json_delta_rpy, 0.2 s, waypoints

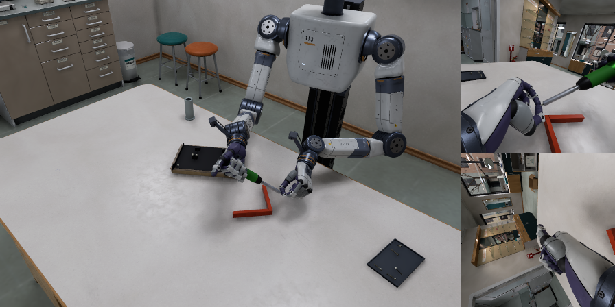R 715 -11 233, 54 73 41, 73 -17 -66, 0, tips 54 100 78, 23 34 62, 5 30 65, -11 33 71, -28 43 75. L 591 81 66, 70 -42 -58, -65 -72 -26, 0, tips 19 -40 106, 20 -53 108, 7 -45 62, -10 -43 56, -22 -42 51. Base. Camera 1403 373 856, -69 -41 -59, -51 86 0

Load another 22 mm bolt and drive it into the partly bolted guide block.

{"right": {"position": {"x": 0.4, "y": -0.4, "z": 1.3}, "rotation": {"roll": 0.0, "pitch": 0.3, "yaw": 0.0}, "thumb": {"thumb_x": 0.0, "thumb_y": 0.0, "thumb_z": 0.1}, "index": {"index_x": -0.5, "index_y": 1.3, "index_z": -0.7}, "middle": {"middle_x": 0.2, "middle_y": 2.5, "middle_z": -3.9}, "ring": {"ring_x": -0.3, "ring_y": 1.5, "ring_z": -2.9}, "little": {"little_x": 0.0, "little_y": -0.1, "little_z": -0.9}}, "left": {"position": {"x": -2.6, "y": 4.3, "z": -4.0}, "thumb": {"thumb_x": -0.2, "thumb_y": -4.0, "thumb_z": -2.1}, "index": {"index_x": 0.3, "index_y": 3.8, "index_z": -2.2}, "middle": {"middle_x": 0.0, "middle_y": 0.0, "middle_z": -0.1}, "ring": {"ring_x": -0.1, "ring_y": -0.2, "ring_z": -0.5}, "little": {"little_x": 0.3, "little_y": 0.0, "little_z": 0.1}}, "base": {"forward": 0.0, "left": -0.2, "turn_left": 0.0}}
